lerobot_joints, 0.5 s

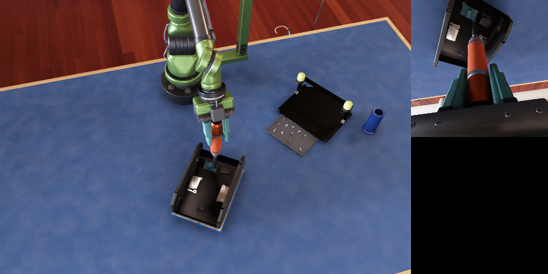R joints 13 -3 14 118 -11 50 -15, 383 7 212, 36 1 -93, -2 100 1, 34. Camera 962 -178 1086, -55 15 -82, 26 97 0
{"j1.pos": 13.5, "j2.pos": -2.5, "j3.pos": 13.8, "j4.pos": 118.4, "j5.pos": -11.3, "j6.pos": 50.1, "j7.pos": -14.8, "grip.pos": 37}

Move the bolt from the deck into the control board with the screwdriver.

{"j1.pos": 13.4, "j2.pos": -2.0, "j3.pos": 13.8, "j4.pos": 119.1, "j5.pos": -11.1, "j6.pos": 48.8, "j7.pos": -14.3, "grip.pos": 0}
